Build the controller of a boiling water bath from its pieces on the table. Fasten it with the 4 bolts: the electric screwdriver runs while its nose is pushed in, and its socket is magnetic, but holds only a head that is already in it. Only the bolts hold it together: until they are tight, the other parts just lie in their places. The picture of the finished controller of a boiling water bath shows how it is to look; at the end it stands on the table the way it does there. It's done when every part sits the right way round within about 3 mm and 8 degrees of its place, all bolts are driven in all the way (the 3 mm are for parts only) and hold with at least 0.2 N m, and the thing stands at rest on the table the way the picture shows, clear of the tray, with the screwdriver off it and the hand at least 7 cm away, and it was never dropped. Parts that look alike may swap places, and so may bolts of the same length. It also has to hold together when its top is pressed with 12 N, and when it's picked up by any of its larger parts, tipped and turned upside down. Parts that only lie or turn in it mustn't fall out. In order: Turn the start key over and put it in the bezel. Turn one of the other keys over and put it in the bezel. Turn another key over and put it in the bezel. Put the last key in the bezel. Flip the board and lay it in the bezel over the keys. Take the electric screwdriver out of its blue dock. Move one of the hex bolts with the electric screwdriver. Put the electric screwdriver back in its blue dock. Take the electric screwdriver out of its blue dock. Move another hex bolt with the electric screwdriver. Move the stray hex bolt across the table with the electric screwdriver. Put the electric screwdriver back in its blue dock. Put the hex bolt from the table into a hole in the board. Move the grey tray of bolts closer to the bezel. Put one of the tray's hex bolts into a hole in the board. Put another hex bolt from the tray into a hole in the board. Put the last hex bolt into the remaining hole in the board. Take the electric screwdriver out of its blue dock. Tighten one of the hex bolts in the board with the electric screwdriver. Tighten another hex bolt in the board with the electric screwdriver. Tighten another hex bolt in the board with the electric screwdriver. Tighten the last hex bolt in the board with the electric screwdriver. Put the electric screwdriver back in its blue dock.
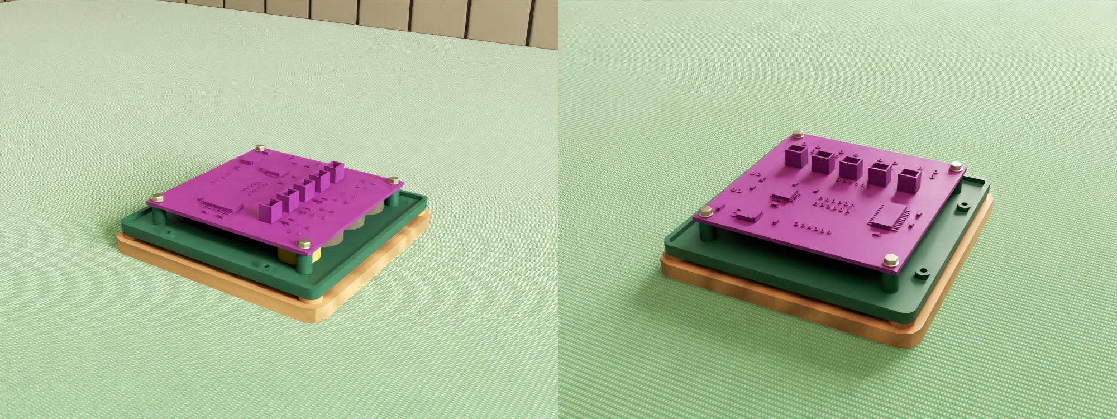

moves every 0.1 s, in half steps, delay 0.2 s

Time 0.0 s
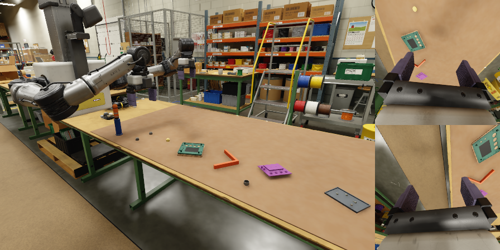C520 R454550461500600501563499578094e391537422 L500539565501600500564500577094e467529630

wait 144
B500500502
B500500508
B500500517
B500499527
B500499536
B500499545
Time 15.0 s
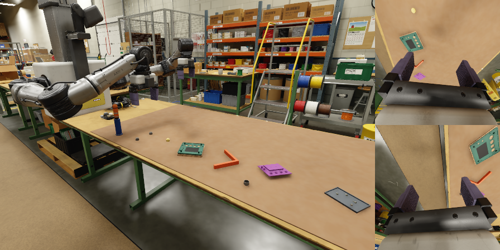C520 R458550466500600501559499581094e396537424 L498539572501600500560499580094e462529636

B500499552
B500499559
B500499564
B500499570
B499499574
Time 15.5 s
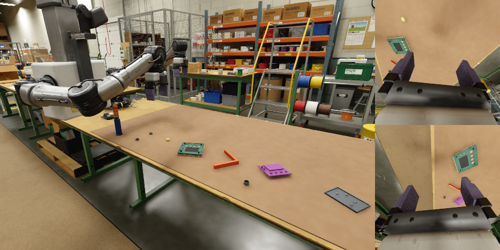C520 R470550492500600501539499592094e417537435 L485539605501600500540500592094e438529656

B499499578
B500498580
B500498580
B499499580
B499499580
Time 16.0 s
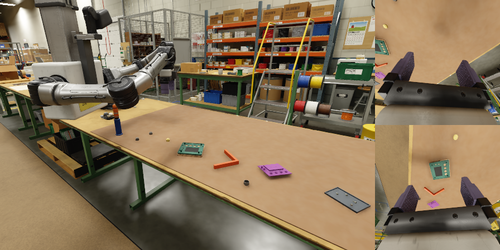C520 R476550526499600501513499599094e442537459 L461539638501600500514500599094e398529677

B499499578
B499499574
B499499569
B499499564
B500499559
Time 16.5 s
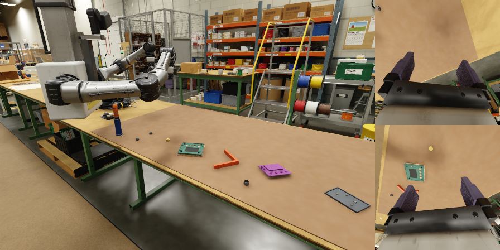C520 R472550562499600501484499599094e459537489 L425539666501600501485500599094e354529685

B500500552
B499500544
B499500535
B499500527
B500499518
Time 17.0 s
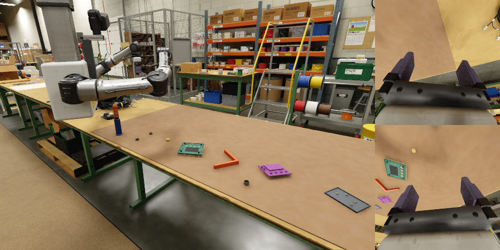C520 R463550585499600501466499594094e464537510 L398539678501600501467500594094e325529683

B500499508
hold
hold
hold
hold
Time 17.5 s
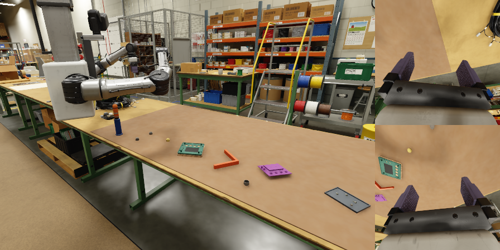C520 R462550588499600501463499593094e465537514 L393539679500600501464500593094e320529682

hold
hold
hold
hold
hold
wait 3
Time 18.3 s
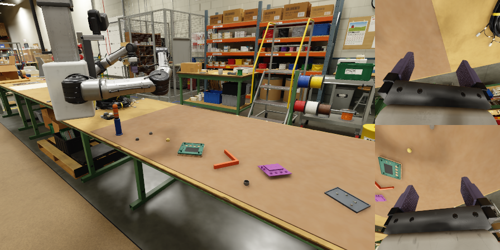C520 R462550588499600501463499593094e465537514 L393539679500600501464500593094e320529682

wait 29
L512500502502502498500
L535502508507506489500
L562502514514510482500
L581502518517514478500
L591502519519518473500
L591500519521520473500
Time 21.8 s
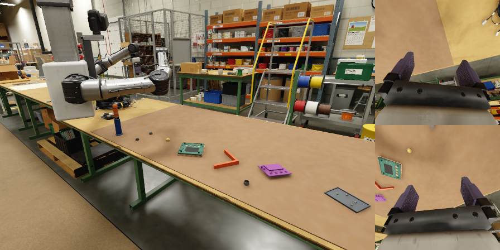C520 R462550588499600501463499593094e465537514 L406540682512599509470495595094e326528682

L589496517523520475500
L587494515523520475500e536490500
L584494512523520477500
L580492510525520477500
L577490506526522479500
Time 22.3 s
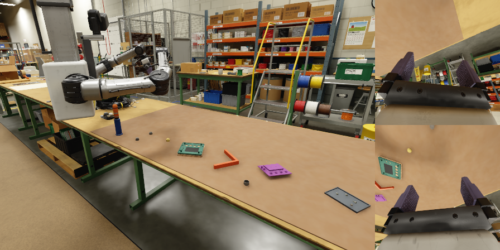C520 R462550588499600501463499593094e465537514 L430539686537590524486480597094e337526683

L577488503526522479500
L576488499526522481500
L574488495526522481500
L570488493526522481500e532496494
L567486492526522483500
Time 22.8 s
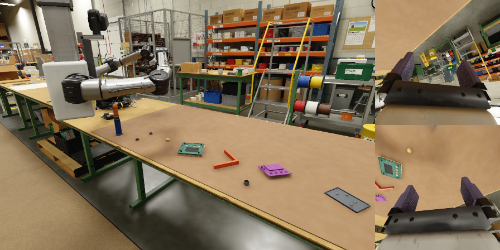C520 R462550588499600501463499593094e465537514 L451536687558574533500459591094e347526682

L565484488526522485500
L565484484526522483500
L562486482528522482500
L558486481528524484500
L556488477527524487500
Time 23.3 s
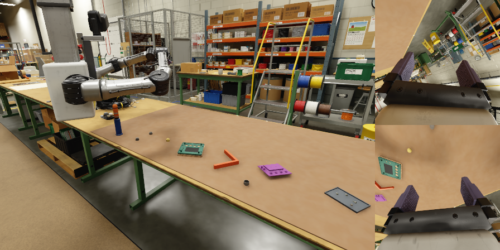C520 R462550588499600501463499593094e465538514 L470532683577553536511434575094e356526680

L555488475527522487500
L553486471529522486500
L550488468529522486500e527498493
L548490464529522486500
L546490462527522487500
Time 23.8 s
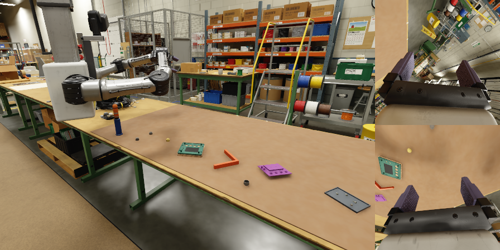C520 R462550588499600501463499593094e465537514 L483529676588537530516418554094e364527678

L543494460527522489500
L541492459529522488500
L541494455529522486500
L538496453527522487500
L535498453527522489500
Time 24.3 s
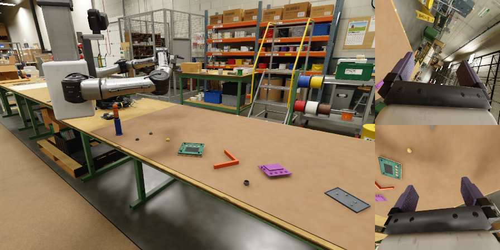C520 R462550588499600501463499593094e465537514 L495526664596519518514405527094e372529675

L532498450529524488500
L530502448529524488500
L528504446527522489500
L525506444527522487500
L525506442527522487500
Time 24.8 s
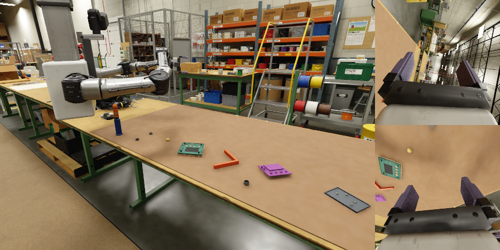C520 R462550588499600501463499593094e465537514 L504527651600506500506400499094e379532672

L521510443527522489500
L519510439529524488500
L515514440529522486500
L512514438527522487500
L510516436527524489500
